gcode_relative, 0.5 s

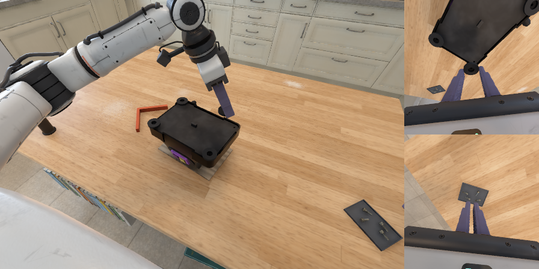R 488 -312 145, 8 -1 -100, 56 83 3, 9. L 554 150 215, 22 -32 -92, 81 59 -1, 39. Base. Head 25 47. Camera 142 34 557, 62 29 -73, 42 -91 0

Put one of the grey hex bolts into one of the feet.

T1 G91 G1 X23.5 Y1.1 Z-75.3 A0.9 B5.0 C-23.2 S9.3
T2 G91 G1 X25.3 Y-23.8 Z-43.2 A-0.9 B-0.9 C-6.5 S0.1
